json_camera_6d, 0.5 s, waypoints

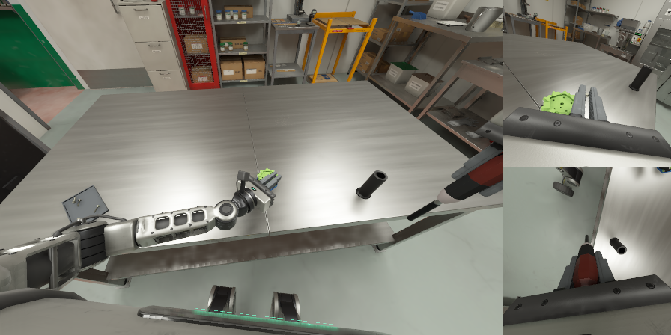R 384 22 287, 0 64 76, -51 -66 56, 30. L 79 32 553, 70 -45 55, 71 52 -48, 8. Base. Head 5 50. Camera 521, 0 -64 -77
{"right": {"position": [0.384, 0.022, 0.287], "rotation": [-0.862, 0.388, -0.326, -0.507, -0.659, 0.555], "gripper": 0.030}, "left": {"position": [0.079, 0.032, 0.553], "rotation": [0.075, -0.725, -0.685, 0.706, 0.523, -0.477], "gripper": 0.008}, "base": [0.000, 0.000, 0.000], "head": [0.088, 0.874]}

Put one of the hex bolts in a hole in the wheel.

{"right": {"position": [0.384, 0.022, 0.286], "rotation": [-0.862, 0.388, -0.326, -0.507, -0.659, 0.555], "gripper": 0.020}, "left": {"position": [0.068, 0.003, 0.584], "rotation": [0.073, -0.725, -0.685, 0.711, 0.519, -0.474], "gripper": 0.000}, "base": [0.000, 0.000, 0.000], "head": [0.088, 0.873]}
